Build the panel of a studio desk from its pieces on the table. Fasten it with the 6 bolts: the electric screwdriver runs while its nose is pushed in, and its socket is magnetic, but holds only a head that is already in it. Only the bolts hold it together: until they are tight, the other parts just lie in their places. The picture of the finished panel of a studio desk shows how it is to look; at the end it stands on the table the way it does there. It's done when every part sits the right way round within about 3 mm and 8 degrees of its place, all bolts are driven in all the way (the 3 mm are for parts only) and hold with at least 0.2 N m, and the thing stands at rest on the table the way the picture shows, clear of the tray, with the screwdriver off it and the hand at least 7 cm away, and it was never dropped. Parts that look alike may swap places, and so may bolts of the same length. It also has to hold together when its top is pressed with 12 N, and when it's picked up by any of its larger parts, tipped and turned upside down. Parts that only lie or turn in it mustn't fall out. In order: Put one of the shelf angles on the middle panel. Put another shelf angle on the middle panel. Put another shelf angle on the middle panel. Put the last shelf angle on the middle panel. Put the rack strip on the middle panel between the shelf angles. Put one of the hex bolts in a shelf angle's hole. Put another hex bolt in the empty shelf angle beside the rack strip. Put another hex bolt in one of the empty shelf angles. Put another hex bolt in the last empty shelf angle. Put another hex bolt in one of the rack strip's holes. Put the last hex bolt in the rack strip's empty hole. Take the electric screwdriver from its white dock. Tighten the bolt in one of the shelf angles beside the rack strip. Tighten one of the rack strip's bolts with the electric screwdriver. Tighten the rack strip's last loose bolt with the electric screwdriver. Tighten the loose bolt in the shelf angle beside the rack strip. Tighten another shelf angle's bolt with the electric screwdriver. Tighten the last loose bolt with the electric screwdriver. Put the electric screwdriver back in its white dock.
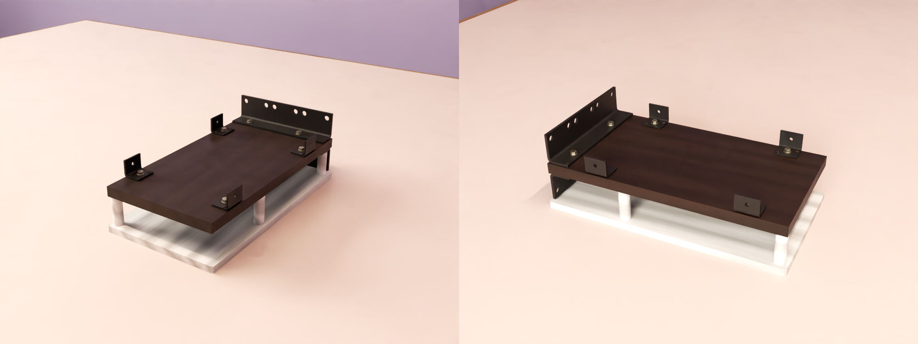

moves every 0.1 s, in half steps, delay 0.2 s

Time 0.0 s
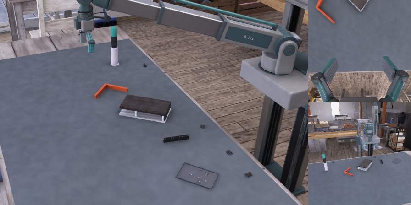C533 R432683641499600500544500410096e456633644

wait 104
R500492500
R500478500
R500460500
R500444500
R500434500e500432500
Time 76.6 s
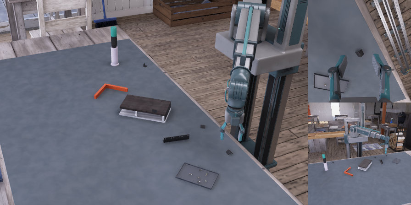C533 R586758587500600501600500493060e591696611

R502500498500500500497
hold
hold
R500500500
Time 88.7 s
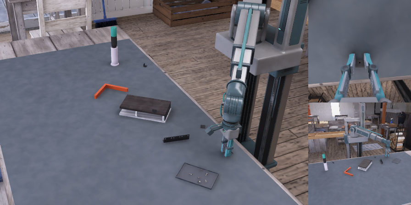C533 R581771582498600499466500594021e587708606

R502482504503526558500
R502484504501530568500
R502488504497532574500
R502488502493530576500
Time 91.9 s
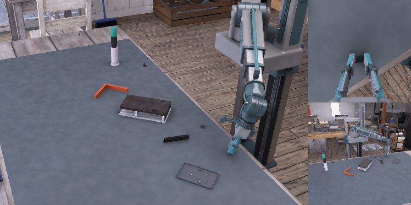C533 R587769584471596504516501599021e605708605

R498506500496500476500
R498506500498500486500
hold
R500504500500500498490
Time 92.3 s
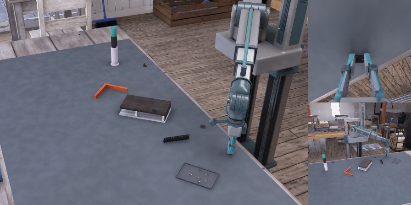C533 R586769584499600499516501599021e592706607

hold
R500504500
hold
hold
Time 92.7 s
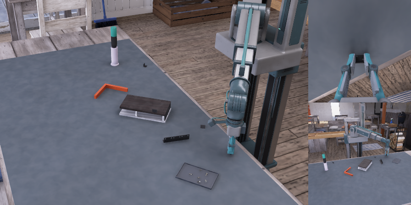C533 R586769584501600499516501599021e590706608

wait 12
R500502500
R498498500
R494492504500504502500
R488484510500512502500
R476478524500530502500
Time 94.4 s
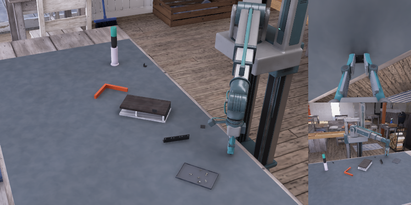C533 R586769583501600499516501599020e591706608

R463476537498550500500
R447476551496572500500
R435476563494590500500
R425476569494600500500
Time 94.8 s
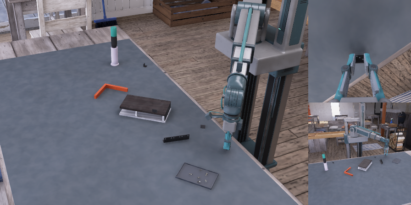C533 R581766588500600498535502594020e588703611

R419478573494604498500
R417478575494606498500
R417478575494606496500
R419478575494606496500
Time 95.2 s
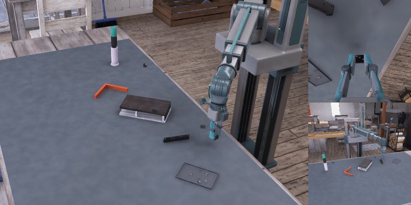C533 R568762600499600494581504558020e579700624

R419478573494606494500
R419478575494606494500
R419478575494606494500
R421480577494604492500
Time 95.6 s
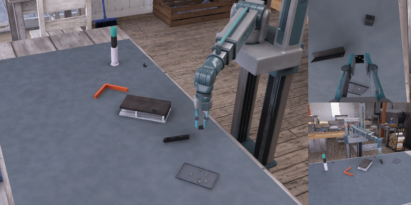C533 R554758613499600491600501498020e568696637

R421482577494604492500
R421486577494606490500
R421486575492606490500
R421490575492606490500
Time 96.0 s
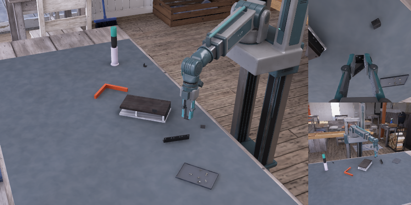C533 R542755624498599488584496446020e558693650

R421492577492604488500
R421492577492604488500
R421492577492604486500
R421490575492606486500
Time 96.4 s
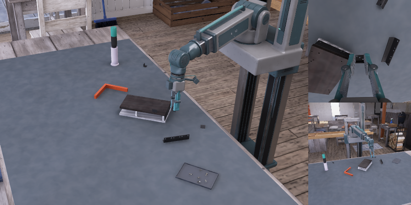C533 R526752639497599485528486405020e548692663

R421492575492606484500
R419492573490604484500
R421492573490604482500
R421492573490604482500
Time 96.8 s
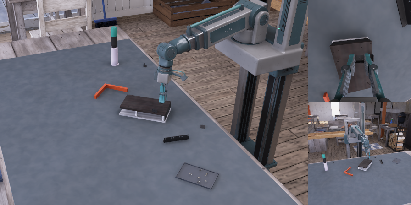C533 R513751653496598481465481408020e537691674

R421494573490604480500
R419494575490604480500
R419496575490602480500
R423498571490600480500
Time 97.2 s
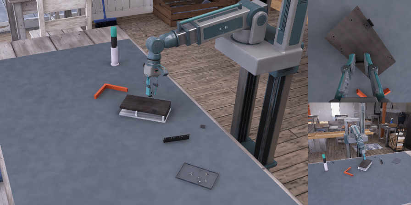C533 R499749665495597478417483447020e526690686

R427502567492594480500
R439506555492580482500
R453514541494560486500
R470518527496538490500
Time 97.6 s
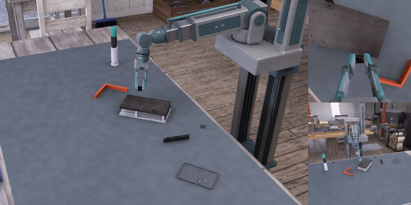C533 R485749678493597475400494503020e514690697

R484518514498520496500
R494512506
hold
hold
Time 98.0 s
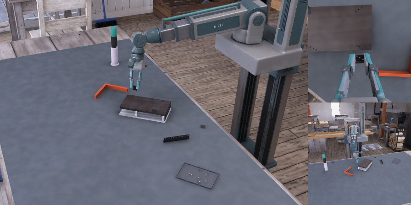C533 R480752682493596474403500526020e508693702

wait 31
R498502498
R496504494
R494508486498500500500
R494510478496500500500
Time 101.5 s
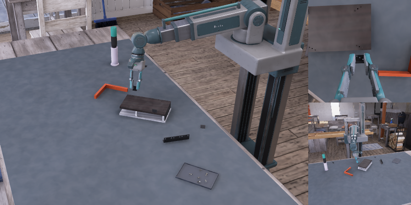C533 R480752682492596474403499526020e508693702

R494514472494500502500
R493514470
R496516476496500502500
R496514484
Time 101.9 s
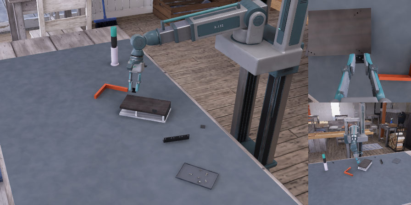C533 R479754679492596472403500526020e507695700

R498512492
R498508496
R500506498
R500506500
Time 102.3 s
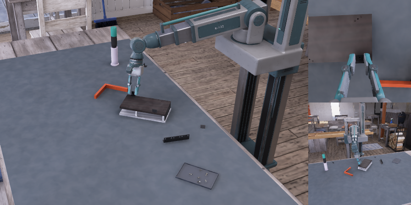C533 R478757676491595471403499526020e507697698

R500504500
hold
hold
hold
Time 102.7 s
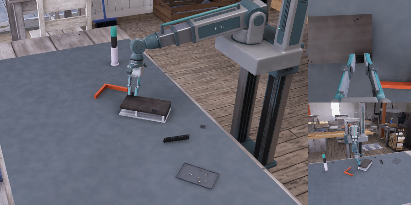C533 R478757676491595470403499526020e507698698

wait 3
R500502502
R502502504
R502502506
R502502508
R500502506500500500500
R498502502
R498502498
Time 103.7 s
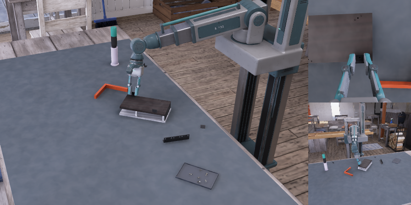C533 R479757676491595470403499526020e507698699

R498502496
R500502496
R502502498
R502502502
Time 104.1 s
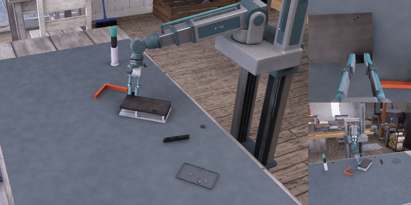C533 R479758676491595470403499526020e507698699

hold
R500504502
R498506500
hold
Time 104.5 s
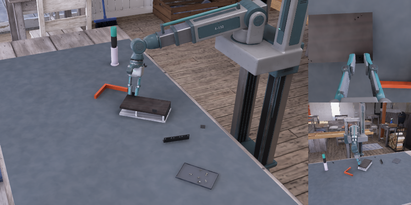C533 R479758676491595470403499526020e507698699

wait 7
R498502500500500500515
R498502500500500500509
hold
hold
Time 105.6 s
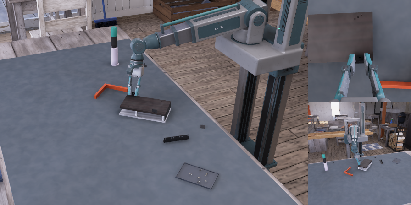C533 R479758676491595470403499526020e507699699

hold
hold
hold
hold
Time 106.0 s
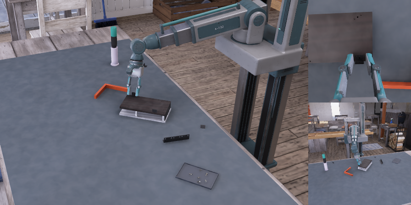C533 R478758676491595470403499526029e507699699

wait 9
R502498500
R502494502
R502488504500500500505
R502478508
R504468510500500500504
R504460512
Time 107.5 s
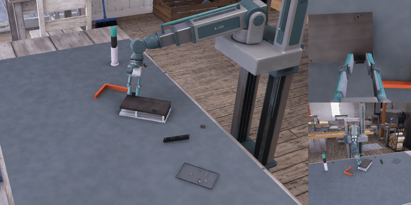C533 R479757677491595470403499526030e507698699

R504460512
R502470510
R502480506
R500490502
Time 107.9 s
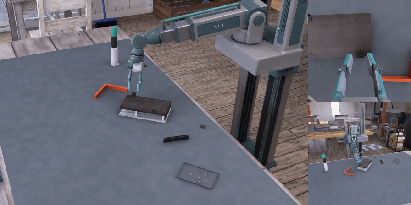C533 R479751679491595470403499526034e508693701

hold
R500498500
hold
hold
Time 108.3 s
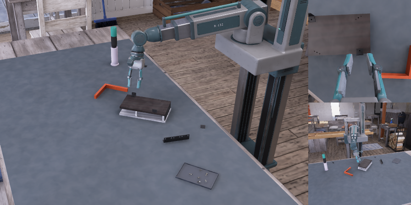C533 R480749679491595470403499526034e508691702

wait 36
R500500502500500500504
R500502512502500500500
R502502526
R507504552504502498500
R511506578506502498503
R512510602510502496500
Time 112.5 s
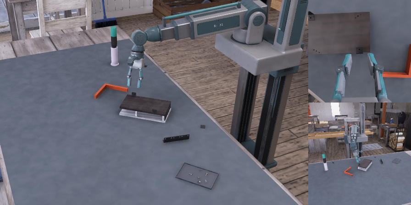C533 R480749681491595471403499526038e508691703

R510512616510502496500
R510512620512502496503
R512512622512502496506
R512510624512502498500
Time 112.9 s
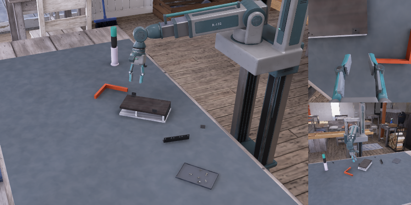C533 R481750697493596475404500527041e510691714

R512510624512504496500
R514512624512504496503
R514512622512502496506
R514512622512502498500
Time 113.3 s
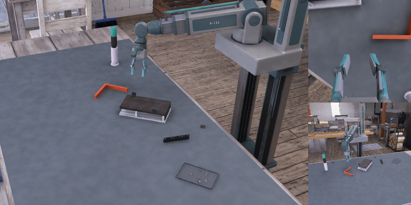C533 R483752718494598481404500528047e511692728

R514510622512502498503
R514510624512504496500
R512510624512504496500
R512510626512502496503
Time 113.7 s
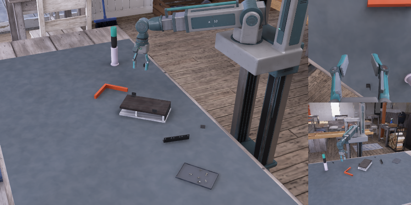C533 R486754739496599487405500530056e512693743

R514512624512502498505
R514510616512502498500
R512510600510502498500
R509506574508502498500
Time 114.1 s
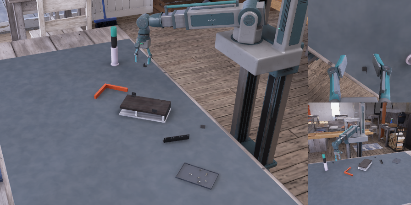C533 R488756761498600494405500531061e513695757

R507504548506502498500
hold
R502502510502500500504
hold
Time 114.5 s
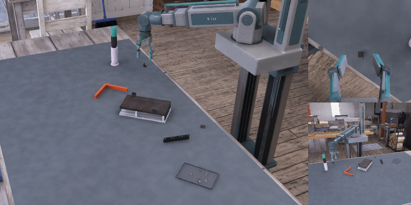C533 R490757775499600498405499533061e513696767

R500500500
hold
R498500498500500500497
hold
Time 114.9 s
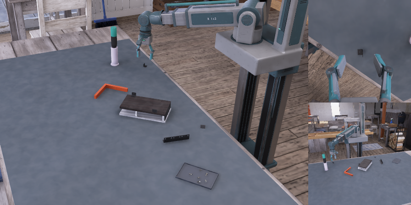C533 R490757777499600499405499533065e514696768

R500500500
hold
hold
R500500500
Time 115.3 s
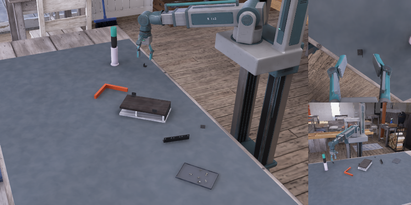C533 R490757776499600499405499533062e513696768

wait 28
R500500500498500500503
R500502504494500502500
R502504510484500506489
R504506518470500511500
R506508526456502515475
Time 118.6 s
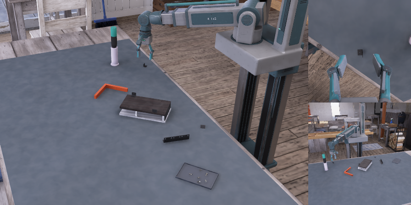C533 R490757776498600498405499533062e514696768

R507508534444502519500
R507510540436502523464
R505510542432500525500
R505512540432500525460
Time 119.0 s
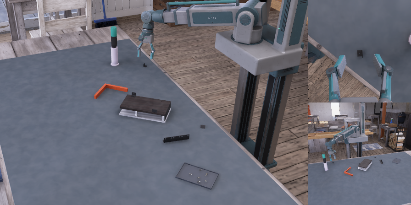C533 R491759780491597476406499534065e517699782

R505512536438500523465
R505510530448502519478
R502508524462502513500
R500504516476500508500
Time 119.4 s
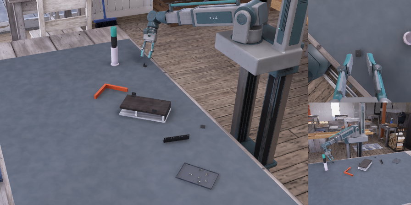C533 R492760787479581445406499534033e523710805

hold
hold
R500500500498500500500
hold
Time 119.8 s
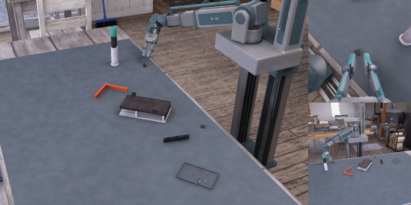C533 R492762791473564428406499534018e525717815

hold
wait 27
R500500500500500500503
R500502498500500500503
R498506494500498500496
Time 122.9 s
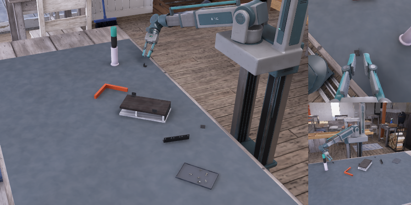C533 R492762791473564428406499535019e525717815

R496514488500496500500
R494522482500494498490
R492528476500492498500
R490530472500492500500
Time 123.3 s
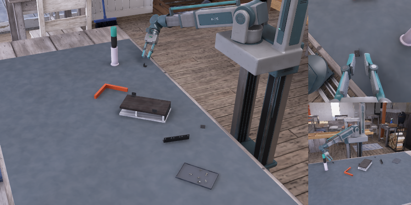C533 R492763790474564428406499534021e524718815

R490528474500494500500
R492522478500496500500
R496516486
R498510492
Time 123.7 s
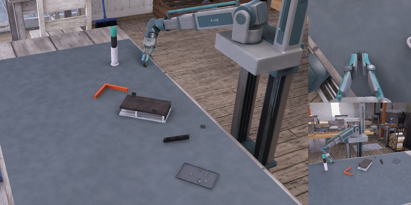C533 R490768786477564427404500529012e521722812

hold
hold
R500500500500500500488
hold
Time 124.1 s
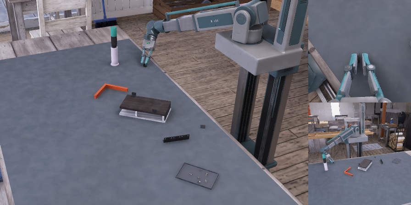C533 R490770784478564426404500529012e520724810

hold
hold
hold
hold
hold
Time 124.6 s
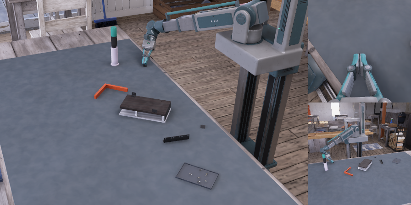C533 R490770784478564426404500529001e520724810

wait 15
R500498500
R500494500
R498488496504500500500
R494482492508500498500
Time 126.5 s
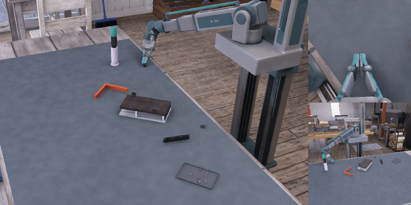C533 R490770784478564426404500529001e520724810

R482478482520500494500
R470476473534500487500
R457478459548502483500
R447480451558502481500
